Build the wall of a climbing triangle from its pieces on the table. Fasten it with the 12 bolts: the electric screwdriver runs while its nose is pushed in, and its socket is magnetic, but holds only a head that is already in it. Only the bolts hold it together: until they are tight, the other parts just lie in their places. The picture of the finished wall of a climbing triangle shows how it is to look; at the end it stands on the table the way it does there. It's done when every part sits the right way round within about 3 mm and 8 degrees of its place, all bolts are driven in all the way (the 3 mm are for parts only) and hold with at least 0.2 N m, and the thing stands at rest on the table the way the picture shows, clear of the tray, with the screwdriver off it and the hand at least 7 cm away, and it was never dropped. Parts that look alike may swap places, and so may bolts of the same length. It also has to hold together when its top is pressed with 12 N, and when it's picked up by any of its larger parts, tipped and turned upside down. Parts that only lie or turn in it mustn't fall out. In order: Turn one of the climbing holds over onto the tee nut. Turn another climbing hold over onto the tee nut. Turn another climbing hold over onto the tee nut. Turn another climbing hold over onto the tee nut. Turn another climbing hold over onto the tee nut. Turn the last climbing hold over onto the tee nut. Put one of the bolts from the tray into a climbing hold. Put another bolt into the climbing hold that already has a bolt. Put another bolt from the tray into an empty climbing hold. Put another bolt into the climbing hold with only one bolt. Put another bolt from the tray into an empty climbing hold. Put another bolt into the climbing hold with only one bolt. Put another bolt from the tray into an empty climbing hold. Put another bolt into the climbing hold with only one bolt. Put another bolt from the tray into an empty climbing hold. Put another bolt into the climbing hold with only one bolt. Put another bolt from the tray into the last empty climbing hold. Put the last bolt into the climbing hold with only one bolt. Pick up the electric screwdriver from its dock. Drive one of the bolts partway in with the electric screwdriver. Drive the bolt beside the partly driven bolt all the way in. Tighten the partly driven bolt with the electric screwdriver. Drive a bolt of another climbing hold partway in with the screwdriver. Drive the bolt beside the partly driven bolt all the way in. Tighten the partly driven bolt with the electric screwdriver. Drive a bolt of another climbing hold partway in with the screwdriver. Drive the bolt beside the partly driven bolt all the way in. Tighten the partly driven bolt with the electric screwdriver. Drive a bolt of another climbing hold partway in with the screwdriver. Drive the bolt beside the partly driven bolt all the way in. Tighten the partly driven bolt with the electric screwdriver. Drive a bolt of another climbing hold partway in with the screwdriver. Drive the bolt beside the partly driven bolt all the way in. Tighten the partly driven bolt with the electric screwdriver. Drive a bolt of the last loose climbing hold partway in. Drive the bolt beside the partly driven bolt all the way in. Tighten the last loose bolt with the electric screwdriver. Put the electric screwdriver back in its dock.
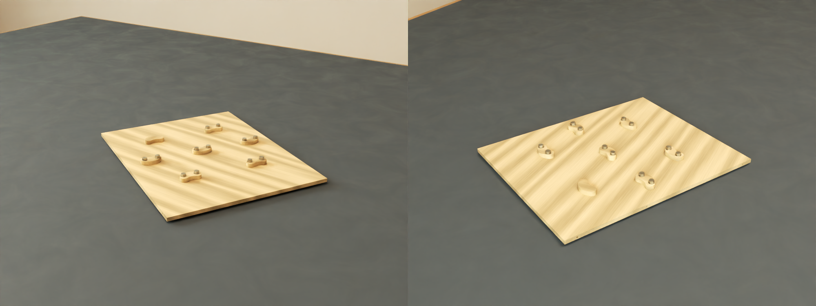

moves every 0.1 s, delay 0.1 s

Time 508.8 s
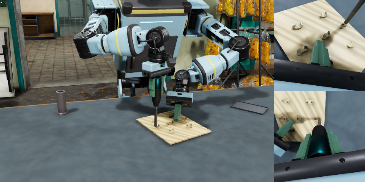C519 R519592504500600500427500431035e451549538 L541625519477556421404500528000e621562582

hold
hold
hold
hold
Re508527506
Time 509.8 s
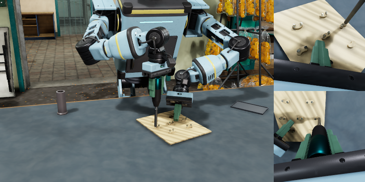C519 R519592504500600500427500431035e453555539 L541625519477556421404500528000e621562582

R500504499 L501507501
hold
hold
R500504499
hold
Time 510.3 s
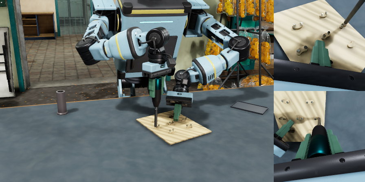C519 R519592504500600500427500431035e453555539 L541625519477556420404500528000e621562582

hold
hold
Re503511503
hold
hold
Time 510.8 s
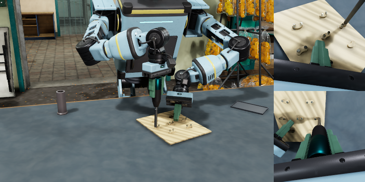C519 R519592504500600500428500431035e454557540 L541625519477556420404500528000e622562582

hold
R500501499 L501506500
R500498499e497493499
R500493499
R501489499e498488497
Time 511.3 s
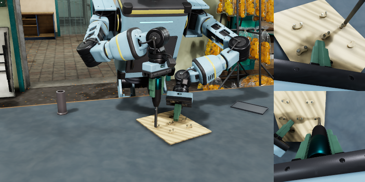C519 R519592504500600500427500431035e454556539 L541625519477556421404500528000e621562582

R503487498
R505490497e503487496
R505494497
R503497498e501491498
R502499499
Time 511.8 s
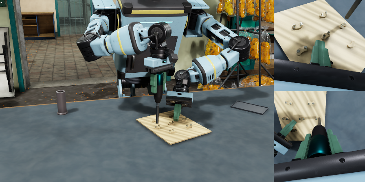C519 R521587503499600500427500431035e455550538 L541625519477556421404500528000e622562582

L501507501
hold
hold
L501506501
hold
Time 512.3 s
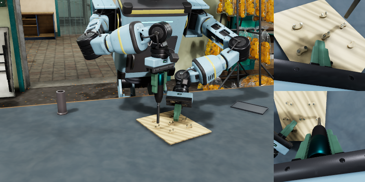C519 R521587503500600500427500431035e455550538 L541625519477556420404500528000e621562582

hold
hold
hold
hold
hold
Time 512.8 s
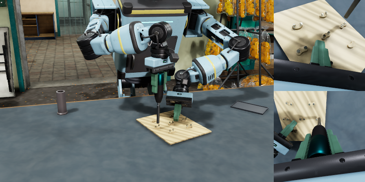C519 R521587503500600500427500431035e455550538 L541625519477556421404500528000e621562582

hold
hold
hold
hold
hold
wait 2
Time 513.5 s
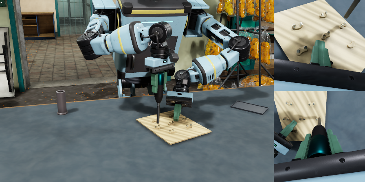C519 R521587503500600500427500431035e455550538 L541625519477556421404500528000e621562582

hold
hold
hold
R501501502
R502503505
R502504506
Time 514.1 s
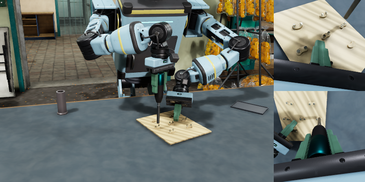C519 R521587503500600500427500431035e455550538 L541625519477556421404500528000e621562582

R502503505
R502502504
R502501503
R501502501
R500502500
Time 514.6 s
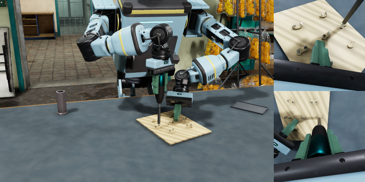C519 R522589506500600500427500431035e455551538 L541625519477556421404500528000e621562582

R500502499
R500502499
R500502500
R500501500
hold
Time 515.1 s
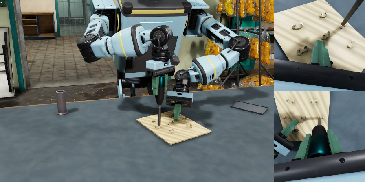C519 R522590506500600500427500431035e455552538 L541625519477556421404500528000e621562582

hold
hold
hold
Re508519505
hold
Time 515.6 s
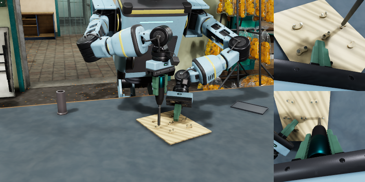C519 R522590506500600500427500431035e455552538 L541625519477556421404500528000e621562582

hold
R501500499
hold
hold
R501500500
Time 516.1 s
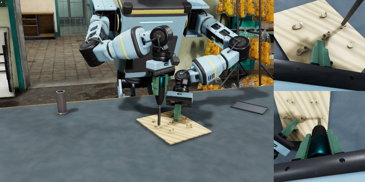C519 R522590506499600500427500431035e457557539 L541625519477556421404500528000e621562582

hold
hold
hold
hold
Re502505502
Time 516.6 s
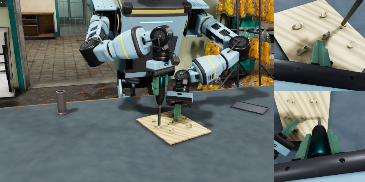C519 R523590506499600500427499431035e457557539 L541625519477556421404500528000e621562582

hold
R500501499
R501502499
R501503499
R501504499
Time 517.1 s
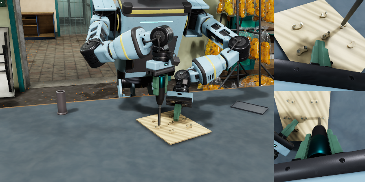C519 R523591506499600500427499431035e458558540 L541625519477556421404500528000e621562582

hold
hold
R501503500
R501504500
hold
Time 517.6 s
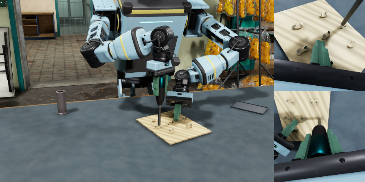C519 R523591506499600500427499431035e458558540 L541625519477556421404500528000e621562582

hold
hold
R500503499
R500504499
hold
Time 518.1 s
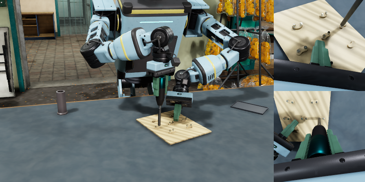C519 R523591506499600500427499431035e458559540 L541625519477556421404500528000e621562582

hold
hold
hold
hold
hold
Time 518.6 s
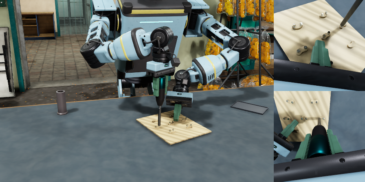C519 R523591506499600500427500431035e458559540 L541625519477556421404500528000e621562582

Re508518506
hold
hold
R500504499
hold
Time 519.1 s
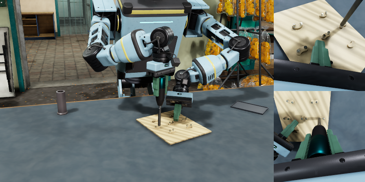C519 R523592506499600500427499431035e460563541 L541625519477556421404500528000e621562582

hold
R500504500
hold
L501507501
R500505499
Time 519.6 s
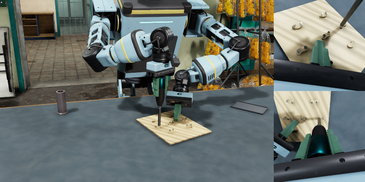C519 R523592506499600500427499431035e460563541 L541625519477556421404500528000e621562582

hold
hold
hold
hold
hold
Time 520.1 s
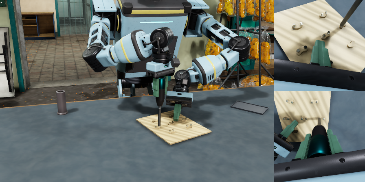C519 R523592506499600500427499431035e460563542 L541625519477556420404500528000e621562582

Re503509504
hold
hold
L502506500
R500505499
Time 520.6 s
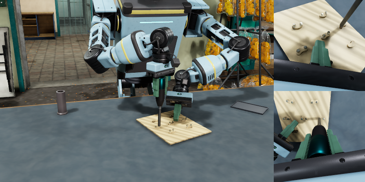C519 R523592506499600500427500431035e461565542 L541625519477556421404500528000e622562582

hold
hold
hold
R500505500
hold
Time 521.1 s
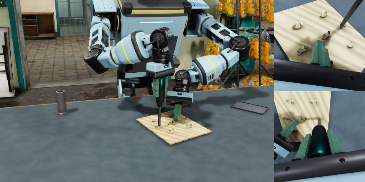C519 R523592506499600500427499431035e461565542 L541625519477556421404500528000e622562582

hold
hold
R500505499
hold
hold
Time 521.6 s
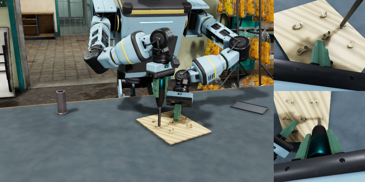C519 R523593506499600500427500431035e461565542 L541625519477556421404500528000e622562582

hold
R500505499
hold
hold
hold
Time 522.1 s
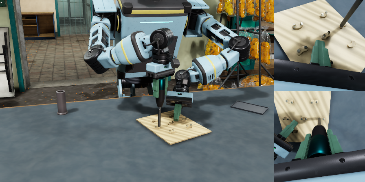C519 R523593506499600500427500431035e461565542 L541625519477556421404500528000e622562582

R500505500
hold
hold
R500505499
hold
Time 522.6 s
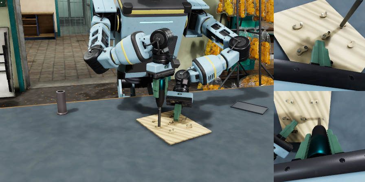C519 R523593506499600500428499430035e461565542 L541625519477556421404500528000e622562582

hold
hold
hold
hold
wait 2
Re505511506
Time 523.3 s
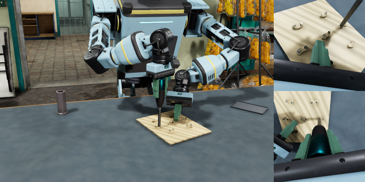C519 R523593506499600500428499431035e461565542 L541625519477556421404500528000e622562582

hold
hold
hold
R500503499
R500501499
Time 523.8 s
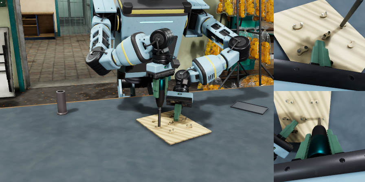C519 R523593506499600500428499431035e463567544 L541625519477556421404500528000e622562582

R500496499e496494497
R500491499
R498488498e495488495 L501507501
R496488496 L501506501
R493493495e493491497
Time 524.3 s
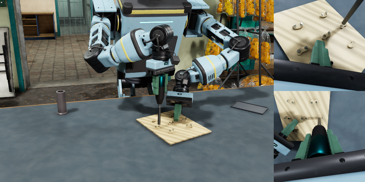C519 R522589505500600500427500431035e461564542 L541625519477556421404500528000e622562582

R492499495
R493501495e491495498
R496502498
R498500499e495495498 L501507501
R500500499
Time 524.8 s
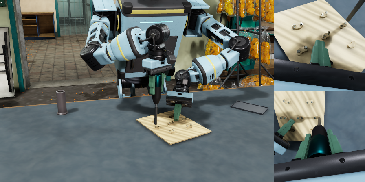C519 R519589504500600500427500431035e457561541 L541625519477556421404500528000e621562582

R500500499 L501506501
hold
hold
hold
R500501500
R500503500
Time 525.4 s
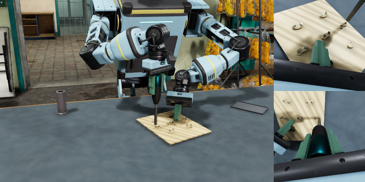C519 R519589503500600500427500431035e457560541 L541625519477556421404500528000e622562582

R500505500
R500506500
R500506500
R501505500
R501506500
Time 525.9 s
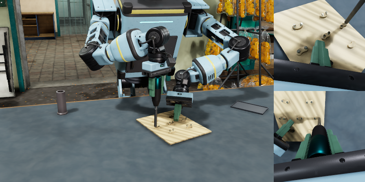C519 R519591504500600500427500431035e457561541 L541625519477556421404500528000e621562582

hold
R500505500
hold
R500505499
hold
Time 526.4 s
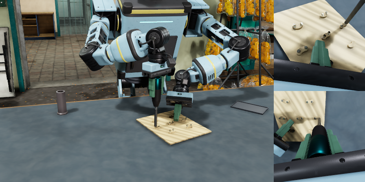C519 R519592504500600500427500431035e456562541 L541625519477556421404500528000e621562582

R500505500
R501505500
hold
hold
R499506499
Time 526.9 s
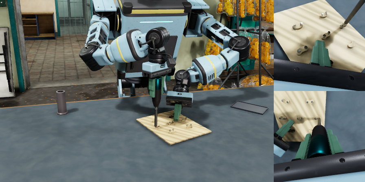C519 R519592504500600500427500431035e457562541 L541625519477556421404500528000e621562582

hold
hold
L501507501
hold
hold
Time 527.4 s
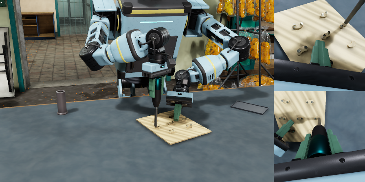C519 R519592504500600500427500431035e457562541 L541625519477556420404500528000e622562582

hold
R500505499
hold
hold
R500505499
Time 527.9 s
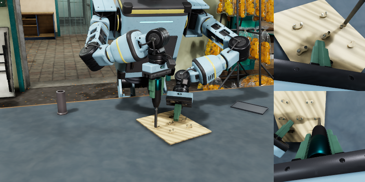C519 R519592504500600500427500431035e457562541 L541625519477556420404500528000e622562582

hold
hold
hold
hold
hold
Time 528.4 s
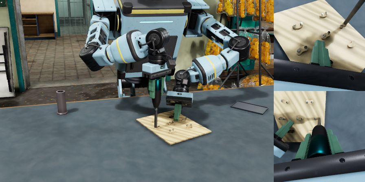C519 R519593504500600500427500431035e457562541 L541625519477556420404500528000e622562582

Re512522509
hold
R500506500500500500500
R499504499 L501506500
hold
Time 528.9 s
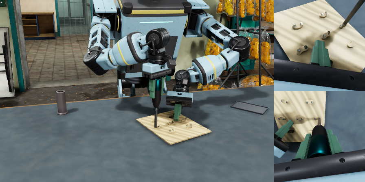C519 R519593504500600500428500431035e460567543 L541625519477556420404500528000e622562582

hold
R500505499
hold
hold
hold
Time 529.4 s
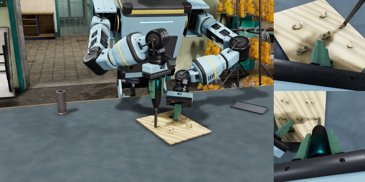C519 R519593504500600500428500431035e460567543 L541625519477556421404500528000e622562582

hold
hold
hold
hold
hold
hold
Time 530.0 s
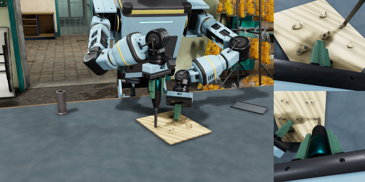C519 R519593504500600500428500431035e460567543 L541625519477556421404500528000e622562582

hold
hold
hold
hold
hold
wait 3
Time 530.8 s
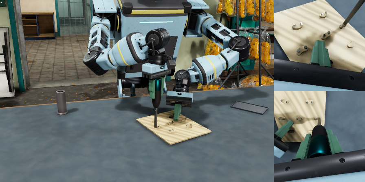C519 R519593504500600500428500431035e460567543 L541625519477556421404500528000e622562582

hold
hold
hold
hold
hold
hold
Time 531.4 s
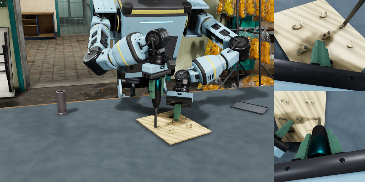C519 R519593504500600500428500431035e460567543 L541625519477556421404500528000e622562582

hold
hold
hold
hold
hold
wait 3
